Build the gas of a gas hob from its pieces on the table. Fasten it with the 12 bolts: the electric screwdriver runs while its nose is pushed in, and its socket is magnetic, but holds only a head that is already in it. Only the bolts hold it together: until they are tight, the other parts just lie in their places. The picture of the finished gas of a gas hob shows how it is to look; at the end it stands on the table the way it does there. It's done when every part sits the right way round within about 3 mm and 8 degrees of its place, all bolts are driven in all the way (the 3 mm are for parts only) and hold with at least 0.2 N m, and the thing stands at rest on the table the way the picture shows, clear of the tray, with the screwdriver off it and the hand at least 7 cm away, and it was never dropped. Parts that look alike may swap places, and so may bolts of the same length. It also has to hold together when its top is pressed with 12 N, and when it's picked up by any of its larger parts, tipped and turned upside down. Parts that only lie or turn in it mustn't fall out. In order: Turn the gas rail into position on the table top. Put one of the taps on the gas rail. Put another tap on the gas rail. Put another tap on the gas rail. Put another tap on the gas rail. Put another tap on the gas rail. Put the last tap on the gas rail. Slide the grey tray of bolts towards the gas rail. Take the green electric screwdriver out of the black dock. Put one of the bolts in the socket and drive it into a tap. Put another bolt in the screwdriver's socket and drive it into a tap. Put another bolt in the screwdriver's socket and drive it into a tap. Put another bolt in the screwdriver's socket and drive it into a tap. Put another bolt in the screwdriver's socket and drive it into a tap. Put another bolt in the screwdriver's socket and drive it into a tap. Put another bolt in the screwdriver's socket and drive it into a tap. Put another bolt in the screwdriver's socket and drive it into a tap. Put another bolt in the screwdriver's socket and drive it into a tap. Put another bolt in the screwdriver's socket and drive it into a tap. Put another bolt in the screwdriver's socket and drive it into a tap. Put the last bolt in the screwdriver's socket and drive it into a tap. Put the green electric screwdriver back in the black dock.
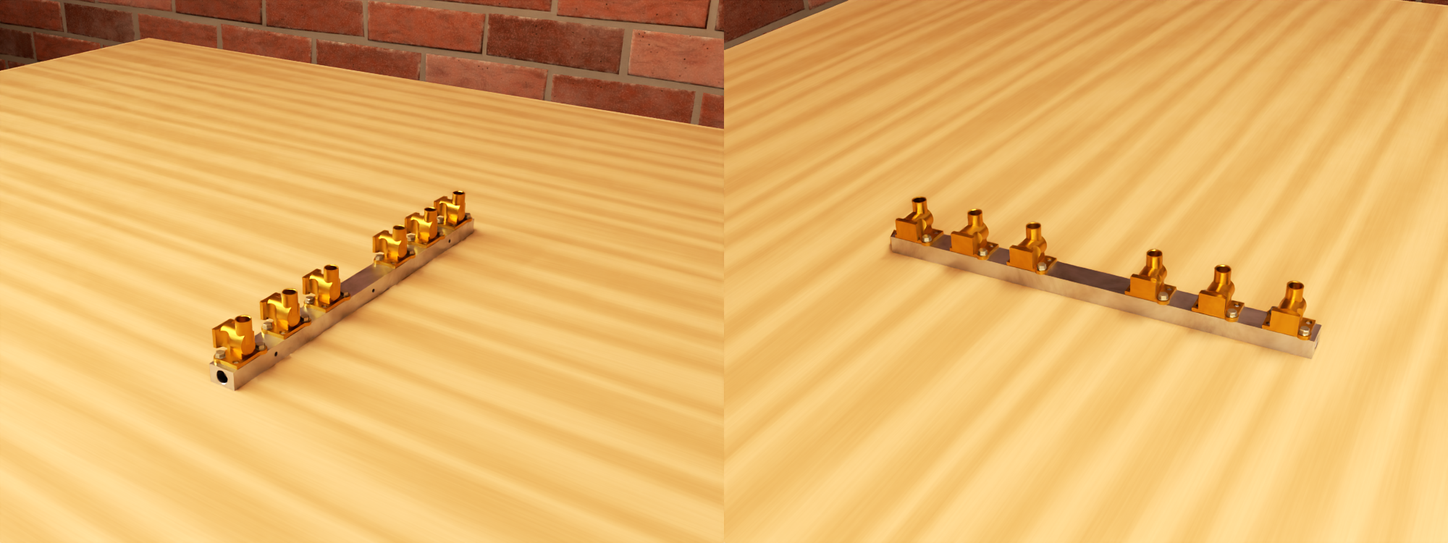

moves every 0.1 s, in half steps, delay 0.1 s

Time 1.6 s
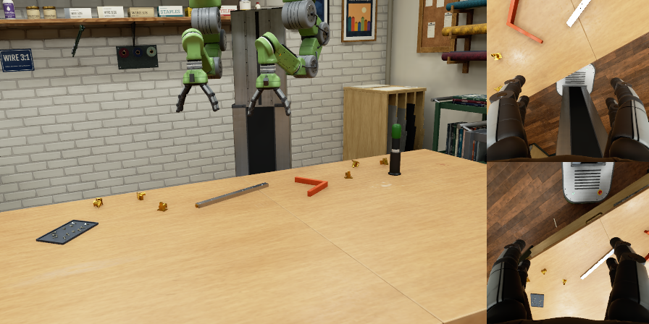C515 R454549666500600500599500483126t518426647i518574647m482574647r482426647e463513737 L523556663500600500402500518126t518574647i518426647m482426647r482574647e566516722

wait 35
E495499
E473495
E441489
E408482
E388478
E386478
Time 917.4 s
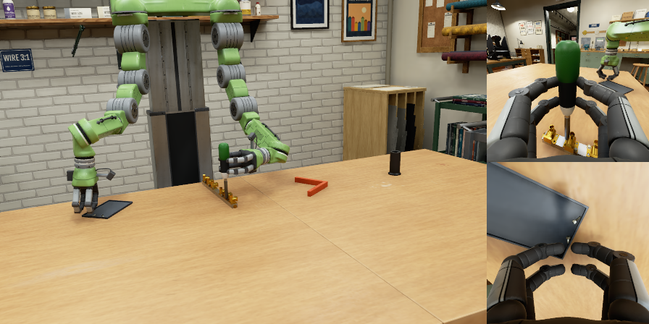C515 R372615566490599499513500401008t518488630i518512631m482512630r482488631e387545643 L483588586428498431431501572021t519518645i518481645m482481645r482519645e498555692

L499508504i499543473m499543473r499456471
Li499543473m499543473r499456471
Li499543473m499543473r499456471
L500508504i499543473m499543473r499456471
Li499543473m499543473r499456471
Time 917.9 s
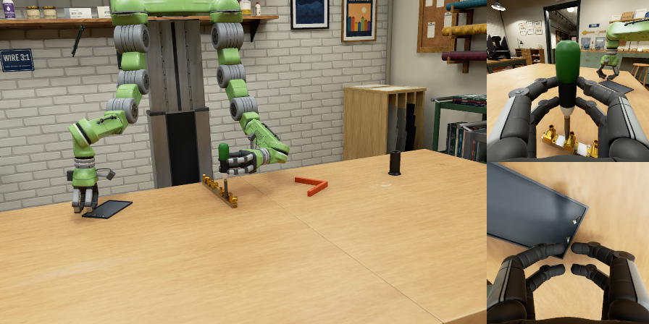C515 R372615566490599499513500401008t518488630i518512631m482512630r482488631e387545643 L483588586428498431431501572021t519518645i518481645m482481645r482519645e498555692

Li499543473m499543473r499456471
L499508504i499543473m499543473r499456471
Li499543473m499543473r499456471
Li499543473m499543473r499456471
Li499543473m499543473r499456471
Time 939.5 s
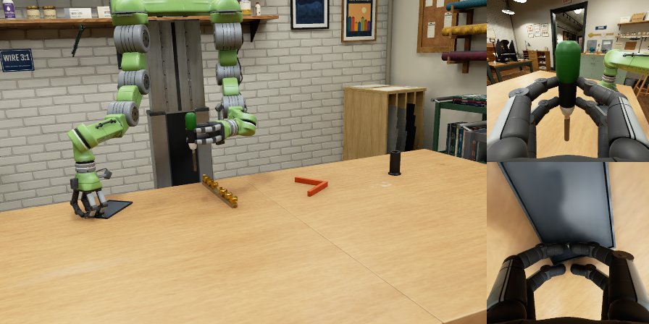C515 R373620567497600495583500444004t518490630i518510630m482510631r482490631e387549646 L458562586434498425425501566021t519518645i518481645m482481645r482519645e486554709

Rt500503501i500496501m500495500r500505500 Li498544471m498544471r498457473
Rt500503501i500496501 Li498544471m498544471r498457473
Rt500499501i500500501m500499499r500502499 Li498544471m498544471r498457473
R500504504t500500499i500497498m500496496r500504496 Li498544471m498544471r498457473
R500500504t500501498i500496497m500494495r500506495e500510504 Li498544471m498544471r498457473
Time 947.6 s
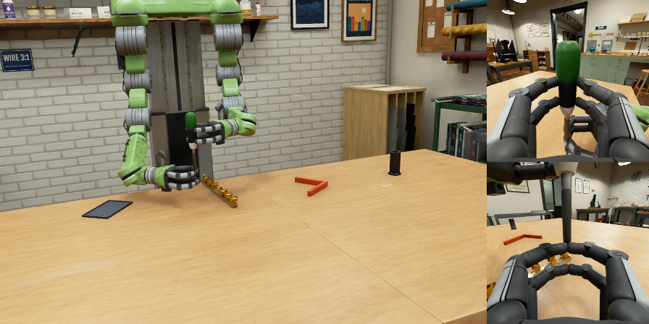C515 R459597585595500468468500405000t518493630i518506630m482506630r482494630e393559672 L458562586434498425425501566021t519518645i518481645m482481645r482519645e486555709

R498496499 Li498544471m498544471r498456472
R501496498 Li498544471m498544471r498456472
R502496501 Li498544471m498544471r498457472
R505498504 Li498544471m498544471r498457472
R502498505 Li498544471m498544471r498457472
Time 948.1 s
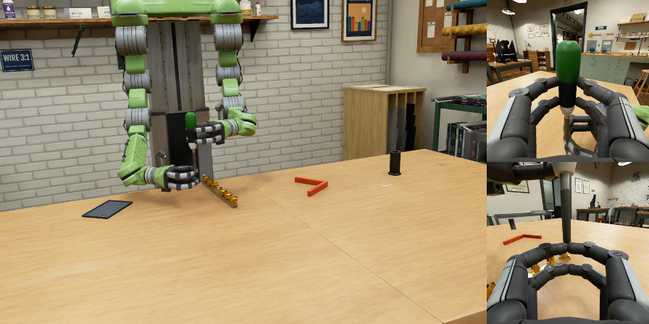C515 R459597584595500468468500405000t518493630i518506630m482506630r482494630e393559672 L458562586434498425425501566021t519518645i518481645m482481645r482519645e486555709

R499496504 Li498544471m498544471r498457472
Li498544471m498544471r498457472
Li498544471m498544471r498457472
Li498544471m498544471r498457472
Li498544471m498544471r498457472
Li498544471m498544471r498457472
Li498544471m498544471r498457472
Li498544471m498544471r498457472
Li498544471m498544471r498457472
Li498544471m498544471r498457472
Rt500509494i500485490m500484490r500516490 Li499544471m498544471r498457472
R499492502t500515489i500477481m500475481r500524481 Li499544471m498544471r498457472
R499488502t500518485i500473475m500472475r500528475 Li499544471m499544471r498457472
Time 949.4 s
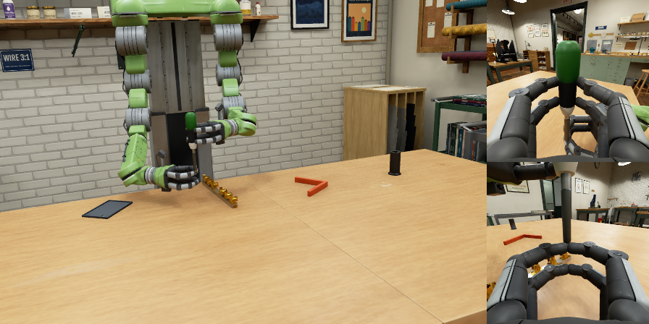C515 R459597585595500468468500405000t518493630i518506630m482506630r482494630e393559672 L458562586434498425425501566021t519518645i518481645m482481645r482519645e486555709

R500486500t500519485i500472475m500471475 Li499544471m499544471r498456472
Li499544471m499544471r498456472
Rr500528476 Li499544471m499544471r498456472
Ri500472474 Li499544471m499544471r498457472
Li499544471m499544471r499457472
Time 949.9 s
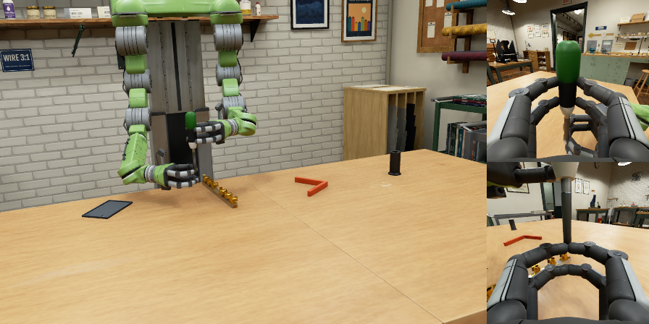C515 R459595585595500468468500405000t518494630i518507631m482505630r482495630e393559673 L458561586434498425425501566021t519518645i518481645m482481645r482519645e486555709

R501496503 Li499544471m499544471r499456472
R501498503 Li499544471m499544471r499456472
R501500503 Li499544471m499544471r499456472
R499500502 Li499544471m499544471r499457472
R499500502 Li499544471m499544471r499457472
Li499544471m499544471r499456472
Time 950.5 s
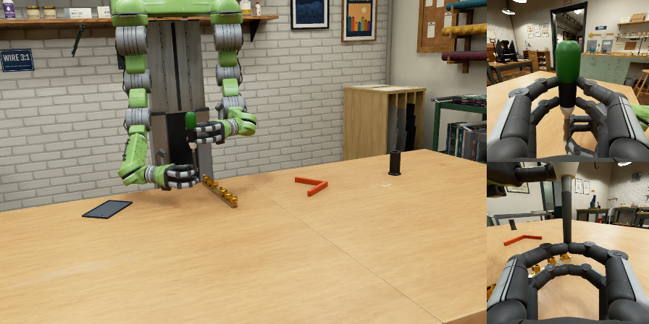C515 R459596585595500468468500405000t518494630i518507631m482505630r482495630e393559672 L458562586434498425425501566021t519518645i518481645m482481645r482519645e486555709

Li499544471m499544471r499456472
Li499544471m499544471r499456472
Li499544471m499544471r499456472
Li499544471m499544471r499456472
Li499544471m499544471r499456472
Li499544471m499544471r499456472
Rt500516488i500474479m500475480r500525480 Li499544471m499544471r499456472
Rt500507495i500488492m500488493r500512493 Li499544471m499544471r499456472
Rt500499500i500499500m500499500r500501500 Li499544471m499544471r499456472
Rt500499500i500501500m500501500r500499500 Li499544471m499544471r499457472
Rt500498500i500502500 Li499544471m499544471r499457472
Rt500497500i500503500m500501499r500499499 Li499544471m499544471r499457472
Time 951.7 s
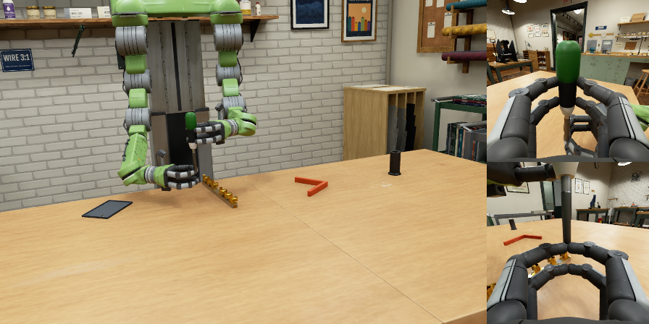C515 R459596585595500468468500405000t518493631i518506631m482506631r482493631e393559672 L458562586434498425425501566021t519518645i518481645m482481645r482519645e486555709

Rt500495500i500506500m500504499r500496499 Li499544471m499544471r499456472
Rt500490500i500511500m500509500r500492500 Li499544471m499544471r499457472
Rt500494500i500511500r500492500 Li499544471m499544471r499457472
Li499544471m499544471r499456472
Ri500501500 Li499544471m499544471r499456472
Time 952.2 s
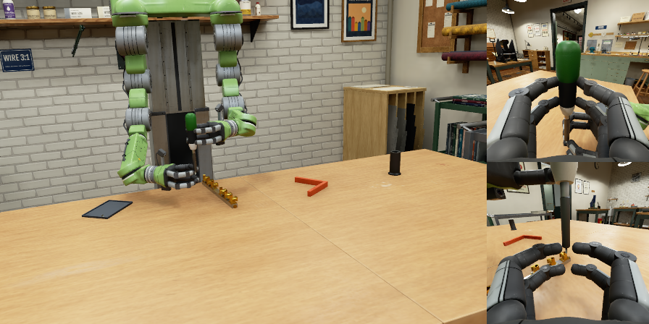C515 R459596584595500468468499405016t518484631i518516630m482513631r482487631e393559672 L458563586434499425425501566021t519518645i518481645m482481645r482519645e486555709

Li499544471m499544471r499456472
Rt500499500m500501500r500499500 Li499544471m499544471r499456472
R496510505t500493500i500505500m500507500r500493500 Li499544471m499544471r499456472
R489522506t500499500i500501500m500502500r500498500 Li499544471m499544471r499456472
R487524506t500495500i500505500m500506500r500494500 Li499544471m499544471r499456472
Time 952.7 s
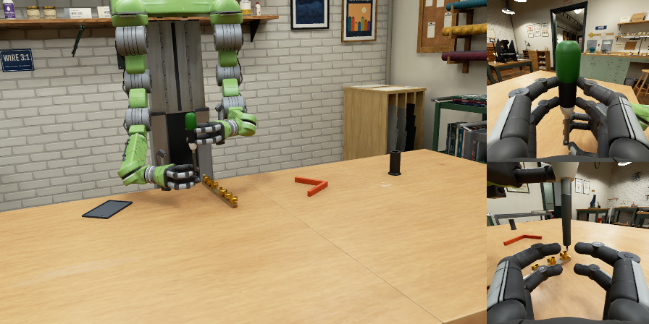C515 R459597585595500468468500405019t518482630i518518630m482517631r482483631e393559672 L458562586434498425425501566021t519518645i518481645m482481645r482519645e486555709

R490522505t500492500i500508500m500509500r500492500 Li499544471m499544471r499456472
R495514502 Li499544471m499544471r499456472
Li499544471m499544471r499456472
R499498502 Li499544471m499544471r499456472
Rr500499500 Li499544471m499544471r499456472
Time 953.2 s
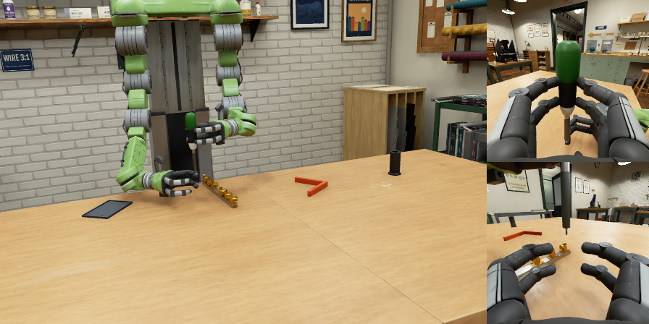C515 R457601585595500468468500405038t518472631i518527630m482528631r482473631e393559670 L458562586434498425425501566021t519518645i518481645m482481645r482519645e486555709

Li499544471m499544471r499456472
Li499544471m499544471r499456472
Li499544471m499544471r499456472
Li499544471m499544471r499456472
Li499544471m499544471r499456472
Li499544471m499544471r499456472
Li499544471m499544471r499456472
Li499544471m499544471r499456472
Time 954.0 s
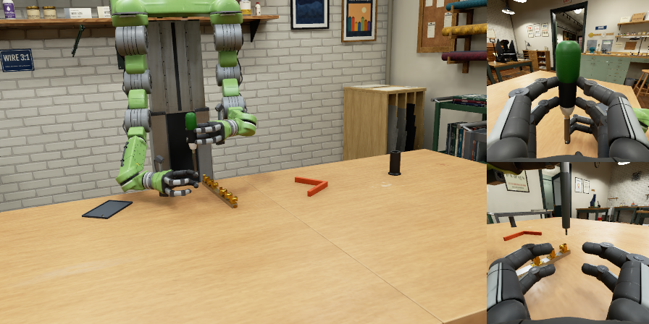C515 R456601585595500468468500405040t518472631i518528630m482528631r482472631e393559670 L458562586434498425425501566021t519518645i518481645m482481645r482519645e486555709

Li499544471m499544471r499456472
Li499544471m499544471r499456472
R497498503 L506498502i499544471m499544471r499456472
R489498506 L516500502498500499500i499544471m499544471r499456472
R479500509 L531502503496502499500i499544471m499544471r499456472
R473500513 L546506503494504498500i499544471m499544471r499456472
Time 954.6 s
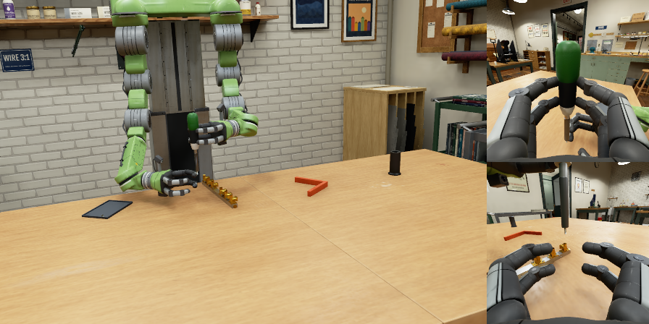C515 R454601586595500468468500405040t518472631i518528630m482528631r482472631e393559671 L461563586434498425425502566021t519518645i518481645m482481645r482519645e487555708

R470498510497498503500t500502500i500499500m500498499r500502500 L559510502493506497500i499544471m499544471r499456472
R473498502489496513500t500505499i500494498m500493498r500506498 L572516502491506496500i499544471m499544471r499456472
R471498491478494524500t500509497i500487495m500487495r500513495 L577518500491506494500i499544471m499544471r499456472
R462498481464490537500t500515493i500478489m500478489r500522489 L575520499491506494500i499544471m499544471r499456472
R454500475452486550500t500514493i500480489m500479489r500521489 L565524499493506497500i499544471m499544471r499456472
